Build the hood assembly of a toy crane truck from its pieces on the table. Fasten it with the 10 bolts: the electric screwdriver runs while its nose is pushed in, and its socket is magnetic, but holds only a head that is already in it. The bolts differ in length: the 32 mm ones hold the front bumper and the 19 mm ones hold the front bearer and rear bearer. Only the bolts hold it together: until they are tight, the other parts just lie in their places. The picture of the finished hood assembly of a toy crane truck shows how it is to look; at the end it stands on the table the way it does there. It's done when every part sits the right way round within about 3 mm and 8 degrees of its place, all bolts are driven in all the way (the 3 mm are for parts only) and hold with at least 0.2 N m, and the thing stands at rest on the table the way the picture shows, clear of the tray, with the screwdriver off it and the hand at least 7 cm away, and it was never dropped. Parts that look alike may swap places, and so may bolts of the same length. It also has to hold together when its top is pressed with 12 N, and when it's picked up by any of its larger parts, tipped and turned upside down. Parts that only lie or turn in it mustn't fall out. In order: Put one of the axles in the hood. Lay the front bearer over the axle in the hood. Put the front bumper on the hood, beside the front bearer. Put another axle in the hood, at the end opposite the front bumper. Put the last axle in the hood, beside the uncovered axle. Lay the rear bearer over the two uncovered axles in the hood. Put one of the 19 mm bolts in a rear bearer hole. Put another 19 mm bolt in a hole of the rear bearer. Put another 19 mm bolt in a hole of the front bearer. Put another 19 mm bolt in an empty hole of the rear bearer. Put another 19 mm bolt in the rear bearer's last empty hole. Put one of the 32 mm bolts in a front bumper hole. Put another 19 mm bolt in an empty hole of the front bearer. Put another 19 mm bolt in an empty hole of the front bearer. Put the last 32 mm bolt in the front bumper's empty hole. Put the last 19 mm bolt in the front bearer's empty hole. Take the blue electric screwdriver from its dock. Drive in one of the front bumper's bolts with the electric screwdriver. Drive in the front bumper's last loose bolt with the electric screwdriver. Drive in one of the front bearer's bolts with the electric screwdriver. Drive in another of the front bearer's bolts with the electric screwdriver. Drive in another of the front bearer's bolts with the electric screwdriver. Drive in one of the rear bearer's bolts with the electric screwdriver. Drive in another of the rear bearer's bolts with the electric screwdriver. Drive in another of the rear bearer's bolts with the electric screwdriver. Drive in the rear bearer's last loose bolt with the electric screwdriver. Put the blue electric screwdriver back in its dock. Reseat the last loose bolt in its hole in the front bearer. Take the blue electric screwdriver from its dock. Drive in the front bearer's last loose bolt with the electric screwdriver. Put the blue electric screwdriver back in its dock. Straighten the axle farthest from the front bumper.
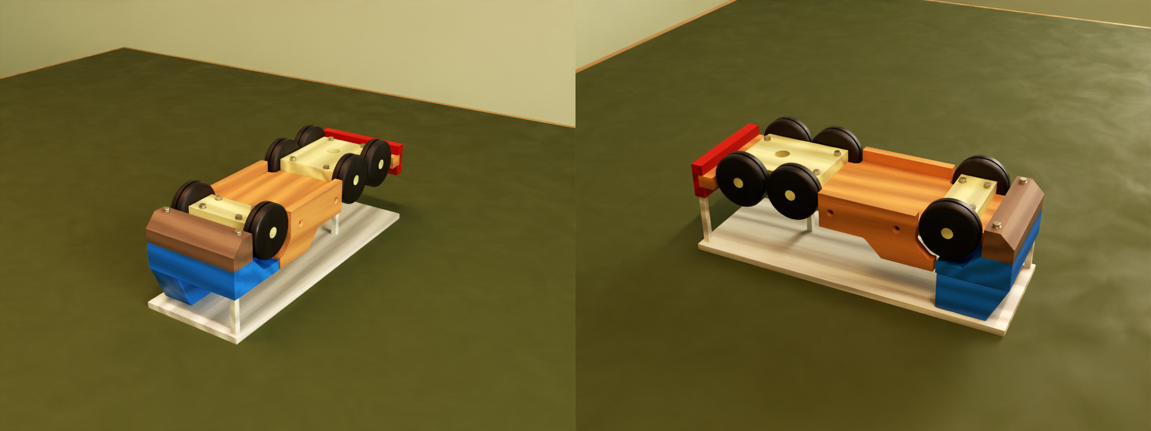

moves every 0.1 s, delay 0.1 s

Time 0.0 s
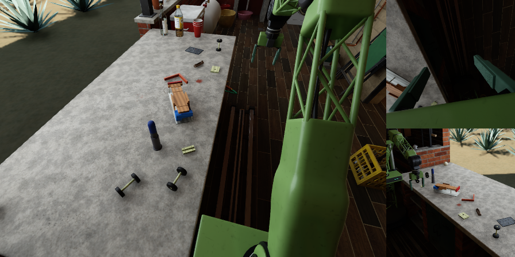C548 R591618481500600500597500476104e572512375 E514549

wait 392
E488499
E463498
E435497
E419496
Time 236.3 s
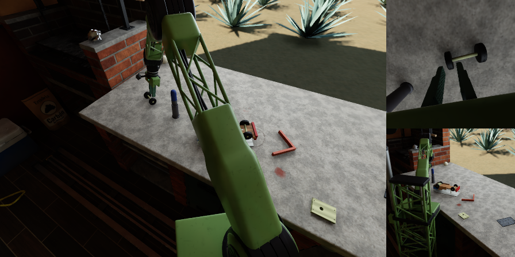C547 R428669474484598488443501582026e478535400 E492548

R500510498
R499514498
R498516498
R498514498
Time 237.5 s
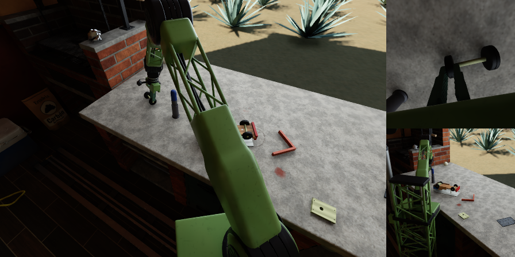C547 R427677473484598488442501582014e476539402 E492548

hold
hold
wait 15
R500498500
R500494500
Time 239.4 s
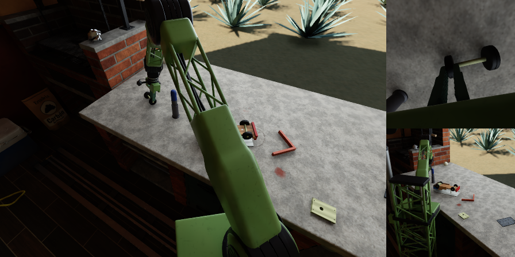C547 R427677473484598488442501582013e476539402 E492548

R500488500
R500480500
R500474500501500500500
R501471500502501501500
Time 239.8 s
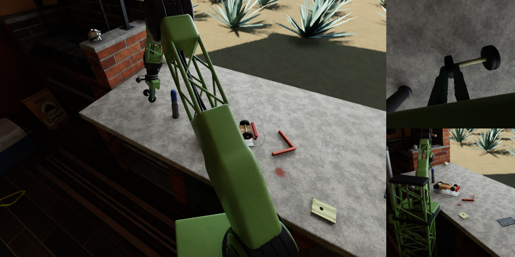C547 R427667473484598489443500582013e477534399 E492548

R503468499502503501500
R508464497502506501500
R512458494501510501500
R519456491500516501500
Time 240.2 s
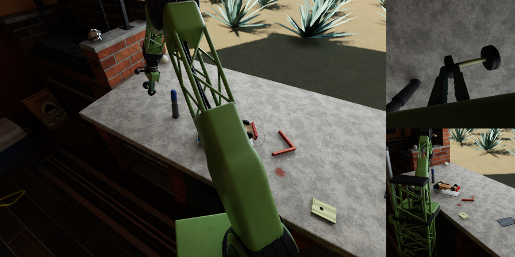C547 R430653472482598493450497587013e482522391 E492548

R526458488499521501500
R532460485498526501500
R534464483497529501500
R536470481496530501500
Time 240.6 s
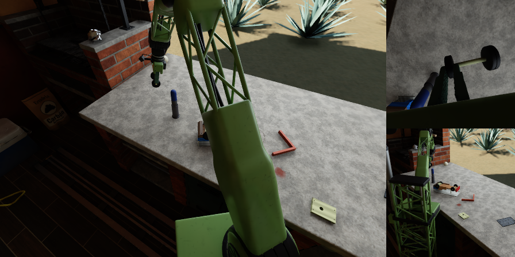C547 R445634465478598499492499600013e494506380 E492548

R537475481496531501500
R538479481495531501500
R538482481495531501500
R537485480494531501500
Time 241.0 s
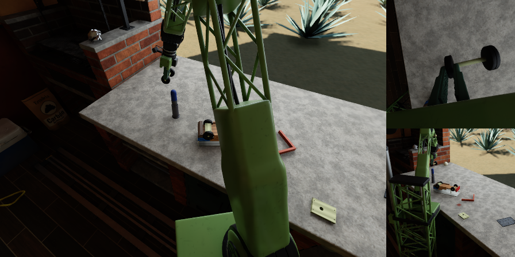C547 R462625456477597503539506592013e505493369 E492548

R536486480494531501500
R537489481495531501500
R537491480495531502500
R537492480494531502500
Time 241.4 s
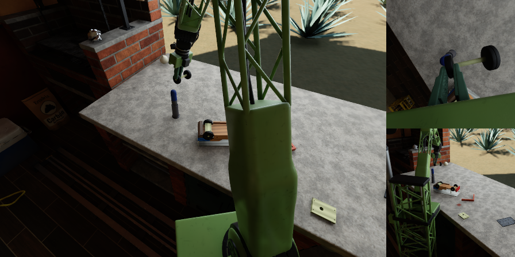C547 R478620448477597506577514562013e515485359 E492548

R537493481494531502500
R537495482494531502500
R537496481494531502500
R536498482494531502500
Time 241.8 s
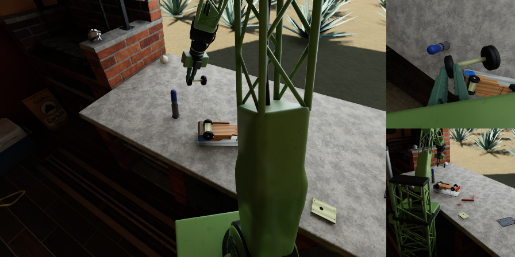C547 R493618441477597508595521524013e524479351 E492548

R535499481494530502500
R535500481494530502500
R535502481494531502500
R535503481494531502500
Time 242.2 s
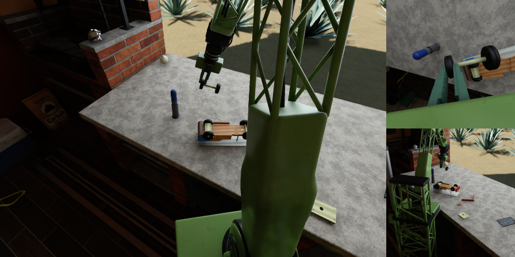C547 R510619432478597511592524471013e532475344 E492548

R535504482494531502500
R535506482494531502500
R534509482494531502500
R534511482494531502500
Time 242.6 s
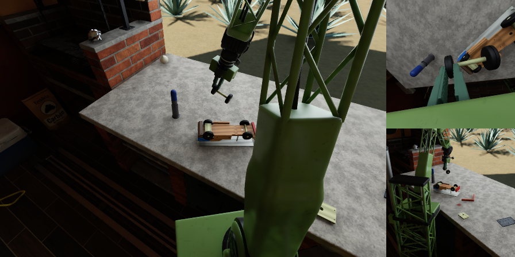C547 R525622424480597512567522429013e538473340 E492548

R534512481493531502500
R534516481492530502500
R533521481492530502500
R532527482491529502500
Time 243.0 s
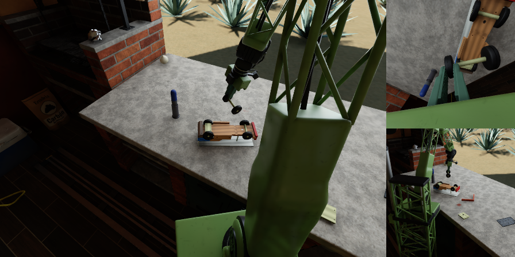C547 R540630416481598509527514405013e545474341 E492548

R528532484490526502500
R521535488491520501500
R513534491492512500500
R506531494494506500500
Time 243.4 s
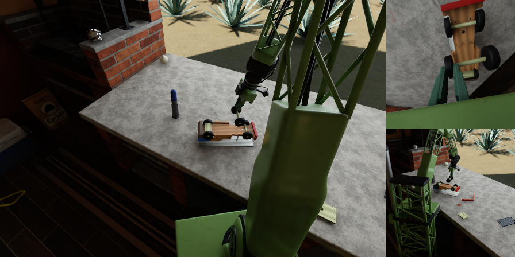C547 R548645411481598501501501400013e552480353 E492548

R502527497496503500500
R501521499
R500516500
R500510500
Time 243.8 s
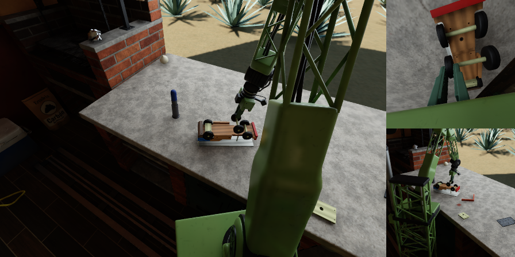C547 R549653410481598499499499400013e553486362 E492548

R500505500
R500502500
hold
hold
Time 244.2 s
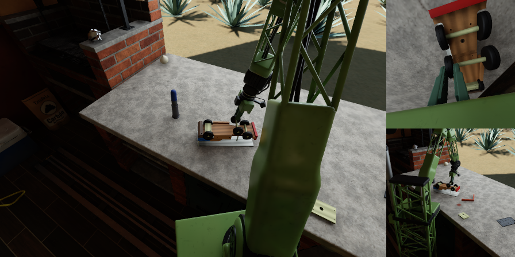C547 R549654410481598499499499400013e554486364 E492548

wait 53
R501501500
R501503501501500501500
R501504501
R501505501501500500500
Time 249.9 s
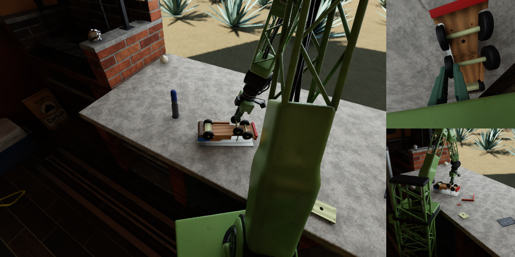C547 R549656411481598500499500400013e554487364 E492548

R500506500
R500506500
R500506500
R500505500
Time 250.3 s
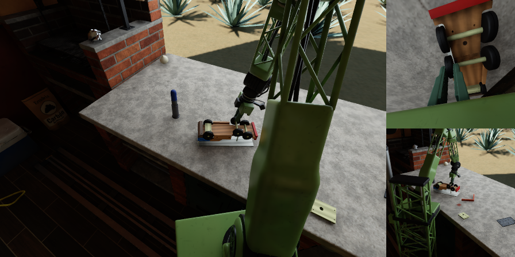C547 R549658411481598501499501400013e555489367 E492548

R500505500
R500505499
R500505499
R500505500
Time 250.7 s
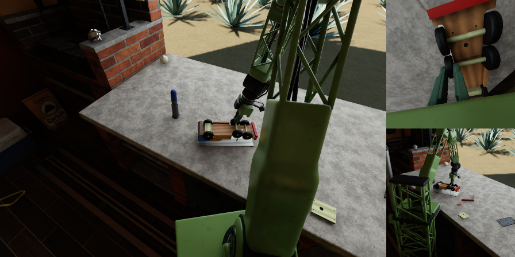C547 R549660411481598501499501400013e555490369 E492548

R500506500
R500506500
R500505500
R500504500
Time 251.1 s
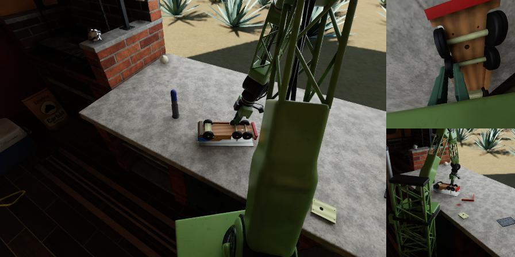C547 R549663411481598501499501400013e555492371 E492548

hold
R500500500
hold
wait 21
R500500500500500500514
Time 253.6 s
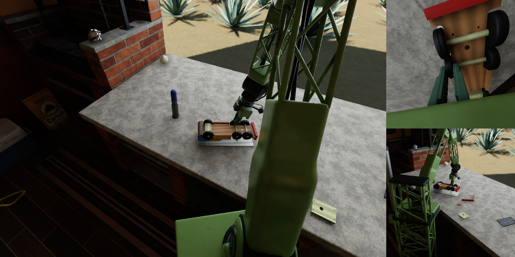C547 R549663411481598501499500400014e555492371 E492548

R500500500500500500509
hold
hold
hold
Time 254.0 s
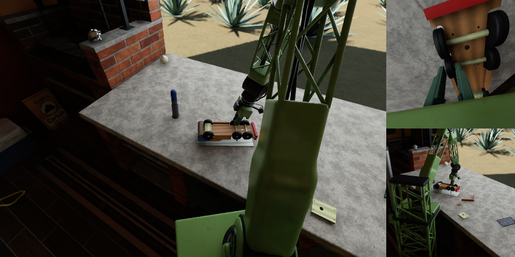C547 R549663411481598501499500400022e555492371 E492548

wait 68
R500497501
R500493501
R500485500
R500478499501500500540
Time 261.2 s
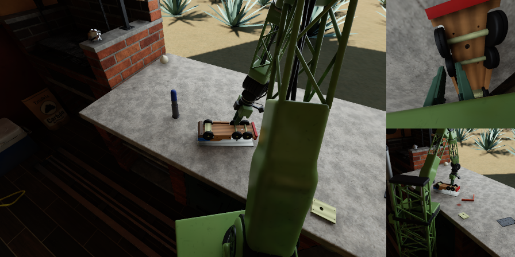C547 R549659411481598501499501400022e555490368 E492548

R500474500502500500540
R500472502503500499540
R500468502504500499540
R501463502505500499540
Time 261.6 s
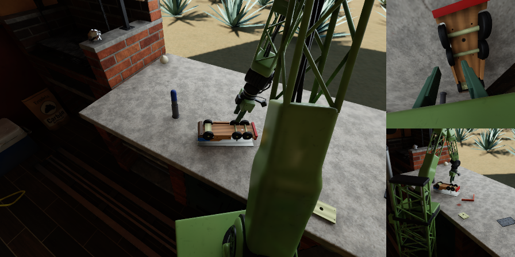C547 R549649411482598504499504400060e553481355 E492548

R501479501501500500527
R500505499496500501500
R500518500494500501500
R500514499496500501500
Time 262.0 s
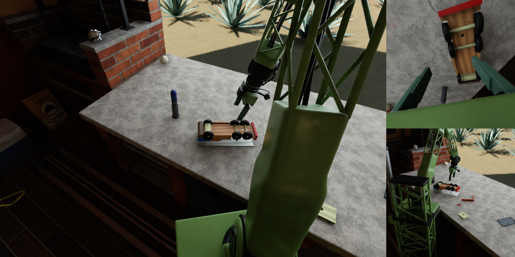C547 R549645411481598502499502400095e553481354 E492548

R500507498498500500500
R500504499
hold
hold
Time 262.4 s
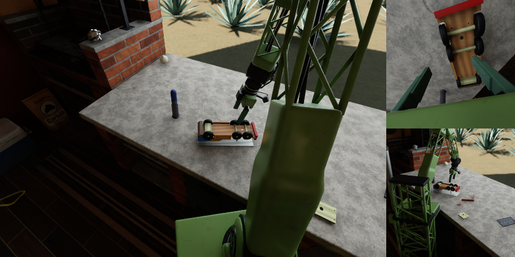C547 R549647411481598501499501400095e553482357 E492548

hold
hold
B500501498
B502503494
B505506488
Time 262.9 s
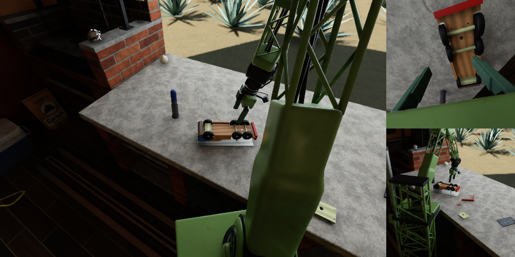C547 R549647411481598501499501400095e553482357 E492548

B507510482
B509513476
B512516471
B514519465
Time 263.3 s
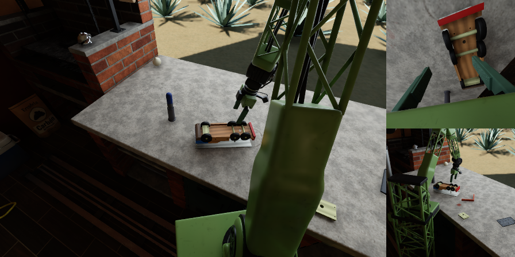C547 R549647411481598501499501400095e553482357 E492548

B515523460
B516527455
B518531451
B519536446
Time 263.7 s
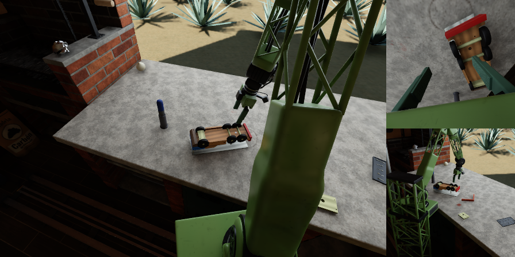C547 R549647411481598501499501400095e553482357 E492548

B519541442
B519545438
B518549435
B517554432
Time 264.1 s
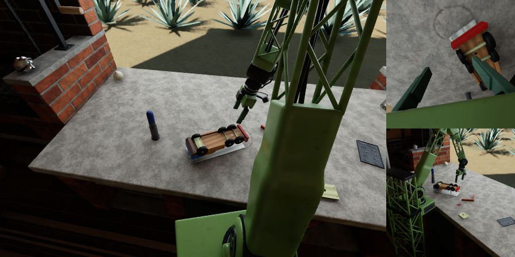C547 R549647411481598501499500400095e553482357 E492548

B515558429
B512562427
B509565425
B506567424
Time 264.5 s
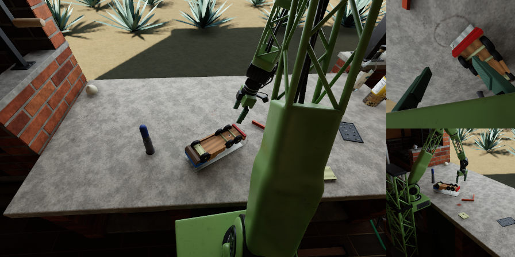C547 R549647411481598501499500400095e554482358 E492548

B503569423
B498570422
B493570421
B490569422
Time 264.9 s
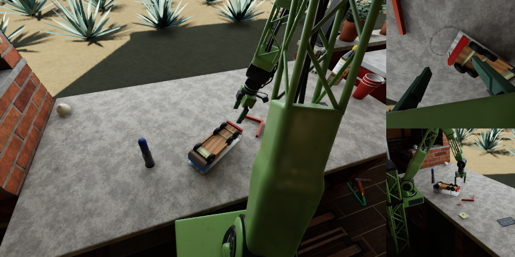C547 R549647411481598501499501400095e554482359 E492548

B486568423
B482565424
B479562425
B476557427
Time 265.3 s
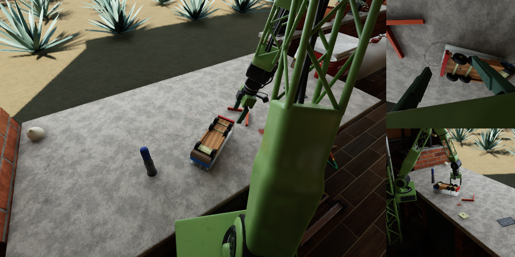C547 R549647411481598501499500400095e553482357 E492548

B474553430
B474549432
B473544435
B472539439
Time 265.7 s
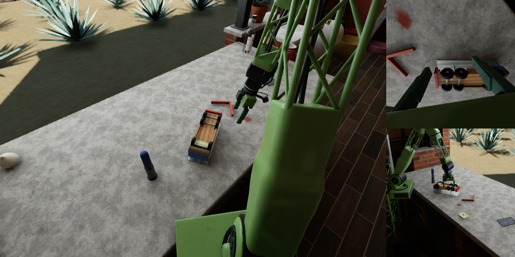C547 R549647411481598501499500400095e553482357 E492548

B473535443
B475530448
B477526452
B479522456
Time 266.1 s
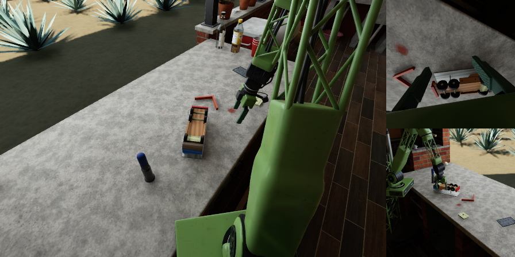C547 R549647411481598501499501400095e552482358 E492548

B480518461
B483514467
B486512472
B489509478
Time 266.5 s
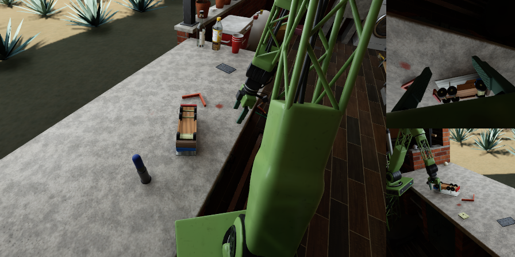C547 R549647411481598501499501400095e553482357 E492548

B491506483
B494504489
B497502495
hold
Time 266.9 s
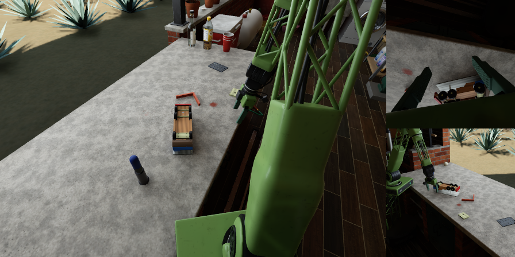C547 R549647411481598501499501400095e553482357 E492548

hold
hold
hold
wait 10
R501501503
